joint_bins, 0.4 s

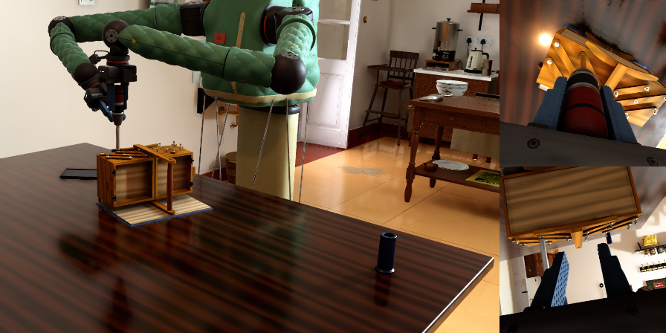R joints 79 53 -99 118 -71 27 140, 673 -46 238, 8 83 -56, -99 10 0, 33. L joints 76 34 -74 102 79 -99 155, 778 81 303, 1 -1 -100, -100 0 -1, 35. Torso joints 754. Camera 1954 1449 631, -78 -57 -27, -60 80 5

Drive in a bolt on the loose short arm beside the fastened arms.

128 128 128 128 128 128 128 77 128 128 128 128 128 128 128 59 128
